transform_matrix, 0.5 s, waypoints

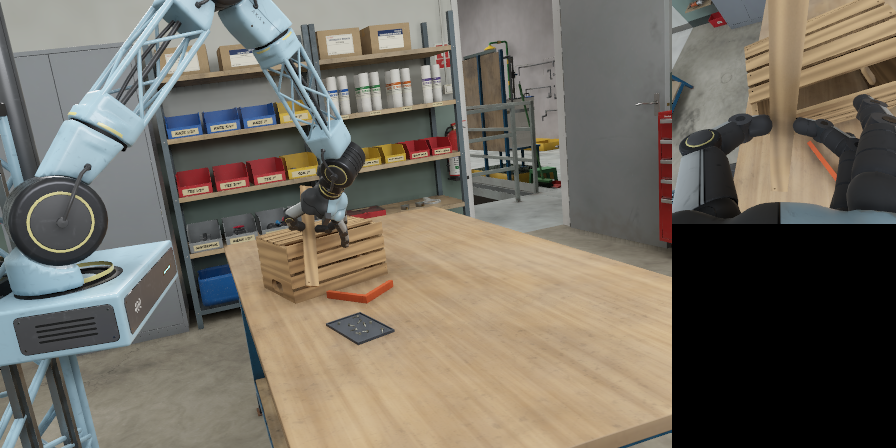R 461 527 956, -34 69 -64, 94 19 -29, 25, tips 0 -27 159, 30 98 175, 0 22 161, -30 98 175. Base. Camera 447 -872 1250, 6 98 -20, 99 -9 -13
matrix: 0.079 0.938 -0.337 0.461 0.696 0.191 0.693 0.527 0.714 -0.290 -0.638 0.956; gripper: 0.025; thumb: 0.000 -0.027 0.159; index: 0.030 0.098 0.175; middle: 0.000 0.022 0.161; ring: -0.030 0.098 0.175
base: 0.000 0.000 0.000

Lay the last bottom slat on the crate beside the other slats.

matrix: 0.368 0.899 -0.239 0.489 0.843 -0.214 0.493 0.553 0.392 -0.383 -0.837 0.972; gripper: 0.011; thumb: 0.000 -0.015 0.153; index: 0.030 0.095 0.176; middle: 0.000 0.003 0.151; ring: -0.030 0.095 0.176
base: 0.000 0.000 0.001
